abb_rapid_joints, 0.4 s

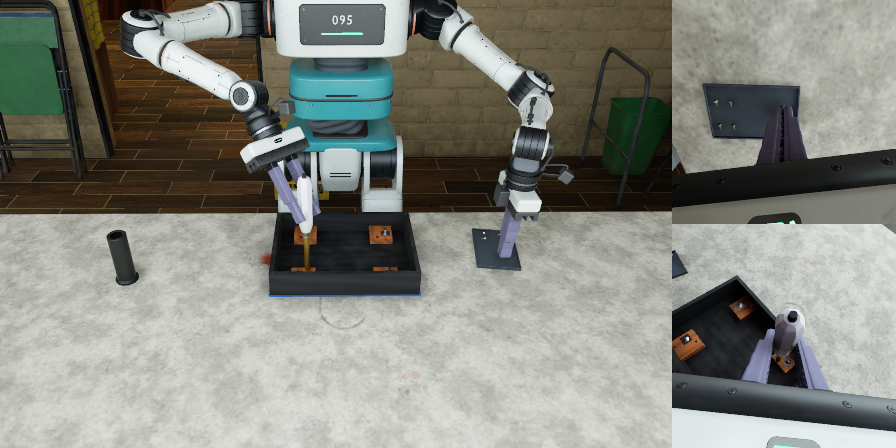R joints 97 41 -109 103 -107 38 -151, 580 -79 167, 48 43 -76, 67 -74 0, 28. L joints 53 45 -51 75 64 -92 -67, 531 353 36, 0 -3 -100, 100 4 0, 2. Torso joints 354. Base. Camera 1538 -31 781, -83 1 -56, 1 100 0
T_ROB_R: MoveAbsJ [96.8,41.5,-108.6,102.8,-107.5,37.8,-150.5], vmax, fine, tool0;
T_ROB_R: g_MoveTo 28.3;
T_ROB_L: MoveAbsJ [52.8,44.6,-50.9,74.6,64.0,-92.4,-67.2], vmax, fine, tool0;
T_ROB_L: g_MoveTo 1.9;
Set_torso [354.0];
Set_base [0.0,0.0,0.0];

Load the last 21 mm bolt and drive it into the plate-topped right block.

T_ROB_R: MoveAbsJ [99.8,41.2,-108.6,103.5,-104.4,39.7,-151.0], vmax, fine, tool0;
T_ROB_R: g_MoveTo 0.2;
T_ROB_L: MoveAbsJ [49.5,46.1,-45.6,75.9,68.8,-91.4,-54.2], vmax, fine, tool0;
T_ROB_L: g_MoveTo 0.0;
